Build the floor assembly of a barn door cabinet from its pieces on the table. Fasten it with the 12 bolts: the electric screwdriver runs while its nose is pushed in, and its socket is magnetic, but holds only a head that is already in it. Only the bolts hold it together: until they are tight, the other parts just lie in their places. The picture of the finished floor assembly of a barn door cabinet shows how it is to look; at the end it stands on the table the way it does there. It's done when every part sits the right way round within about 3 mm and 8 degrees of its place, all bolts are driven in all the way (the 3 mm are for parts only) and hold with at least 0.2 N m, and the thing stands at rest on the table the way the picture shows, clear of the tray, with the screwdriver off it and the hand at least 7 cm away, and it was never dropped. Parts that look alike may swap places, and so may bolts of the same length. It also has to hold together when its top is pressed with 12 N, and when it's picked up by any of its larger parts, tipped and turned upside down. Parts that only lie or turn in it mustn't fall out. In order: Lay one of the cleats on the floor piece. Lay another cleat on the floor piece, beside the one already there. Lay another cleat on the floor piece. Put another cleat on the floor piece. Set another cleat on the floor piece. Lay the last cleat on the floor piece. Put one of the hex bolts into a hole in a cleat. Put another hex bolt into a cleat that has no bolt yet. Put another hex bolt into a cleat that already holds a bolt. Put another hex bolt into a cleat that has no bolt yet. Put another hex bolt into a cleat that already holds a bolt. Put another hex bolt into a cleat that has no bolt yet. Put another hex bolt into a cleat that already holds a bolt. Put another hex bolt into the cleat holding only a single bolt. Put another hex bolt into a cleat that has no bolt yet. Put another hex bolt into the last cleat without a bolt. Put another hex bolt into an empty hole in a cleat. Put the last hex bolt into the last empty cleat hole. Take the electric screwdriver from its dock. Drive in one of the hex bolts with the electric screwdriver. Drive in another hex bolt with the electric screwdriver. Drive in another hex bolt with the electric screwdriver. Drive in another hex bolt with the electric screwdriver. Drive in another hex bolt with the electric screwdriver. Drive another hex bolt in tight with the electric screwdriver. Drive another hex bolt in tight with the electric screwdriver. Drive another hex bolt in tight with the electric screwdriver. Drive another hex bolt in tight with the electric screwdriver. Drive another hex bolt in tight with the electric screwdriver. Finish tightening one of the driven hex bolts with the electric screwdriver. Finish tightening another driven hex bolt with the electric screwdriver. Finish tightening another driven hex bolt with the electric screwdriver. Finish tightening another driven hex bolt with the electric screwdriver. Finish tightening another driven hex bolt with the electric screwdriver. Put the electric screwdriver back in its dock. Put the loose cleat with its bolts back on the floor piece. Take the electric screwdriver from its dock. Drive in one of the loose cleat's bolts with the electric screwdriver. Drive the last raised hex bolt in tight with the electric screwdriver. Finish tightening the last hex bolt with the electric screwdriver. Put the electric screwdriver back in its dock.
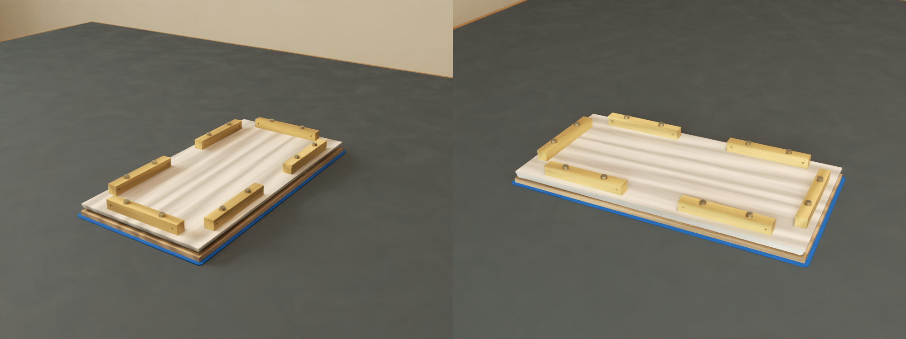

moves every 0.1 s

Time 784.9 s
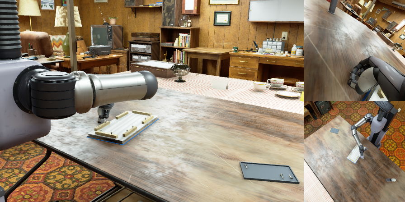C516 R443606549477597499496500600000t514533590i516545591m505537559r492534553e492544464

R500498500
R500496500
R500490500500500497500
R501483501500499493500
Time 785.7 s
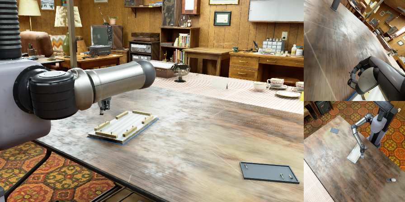C516 R445598550493600499491500600000t515533590i516545591m505537559r492534553e491536466

R522476512502494475500
R526481514502494475500
R529486515503494475500
R530490517503494475500
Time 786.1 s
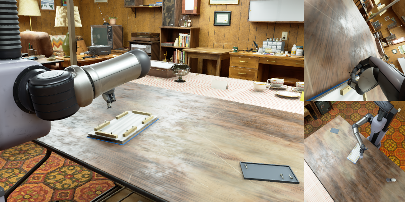C516 R455591555522597502485502599000t515533590i516545591m505537559r492534553e487529468

R531494517504494475500
R529498517504494475500e489498508
R527501516505495475500
R524504514505495475500
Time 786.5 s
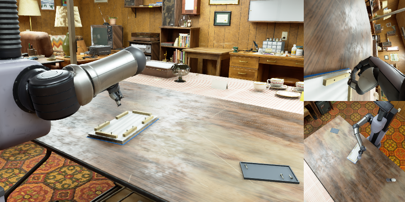C516 R466590560547588508479502598000t515533590i516545591m505537559r492534553e483527470

R519507511506495475500
R514509509506494476500
R508509506505495480500
R504508504504496484500
